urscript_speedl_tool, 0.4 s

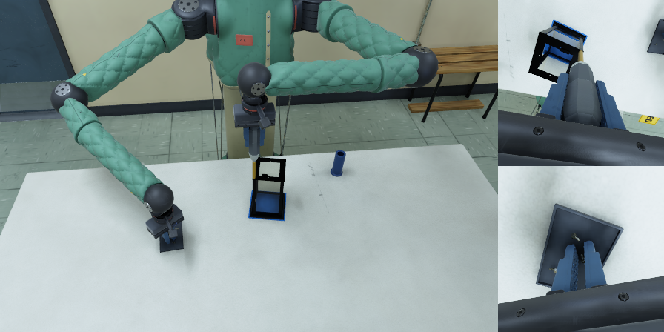R -273 1099 732, 0 100 0, -73 0 -68, 10. L 11 761 840, 0 100 0, -100 0 -8, 32. Base. Camera 1114, 0 72 70, 100 1 0

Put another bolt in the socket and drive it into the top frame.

speedl(in_tool([-0.001, 0.002, 0.001, 0.00, 0.00, 0.02]), a=5) # right
rq_move(232) # right
speedl(in_tool([0.000, 0.000, 0.000, 0.00, 0.00, 0.00]), a=5) # left
rq_move(214) # left
set_base([0.000, 0.000, 0.000])
